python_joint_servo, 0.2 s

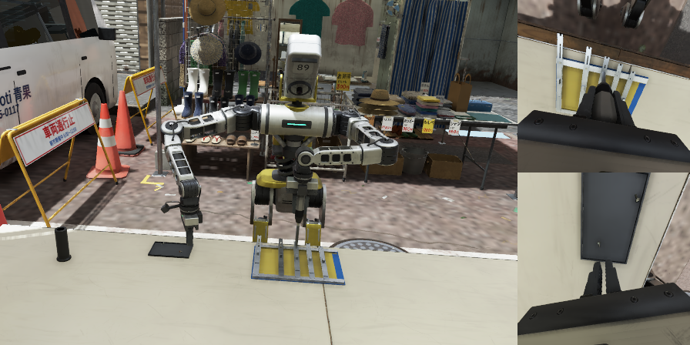R joints 72 66 -100 92 -99 64 100, 415 -380 804, -1 0 -100, -95 -32 1, 8. L joints 85 19 -94 107 -96 85 -94, 363 15 929, -1 0 -100, 3 100 0, 30. Torso joints 435. Base. Camera 1835 -142 1608, -94 0 -34, -2 100 5
right.servo_j([1.256, 1.148, -1.744, 1.599, -1.723, 1.120, 1.737])
right.gripper.move(0.008)
left.servo_j([1.480, 0.340, -1.647, 1.872, -1.676, 1.492, -1.634])
left.gripper.move(0.030)
torso.move(0.435)
base.move(0.000, 0.000, 0.000)

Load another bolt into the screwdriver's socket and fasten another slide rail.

right.servo_j([1.242, 1.137, -1.742, 1.551, -1.711, 1.103, 1.699])
right.gripper.move(0.009)
left.servo_j([1.482, 0.340, -1.646, 1.873, -1.675, 1.493, -1.633])
left.gripper.move(0.000)
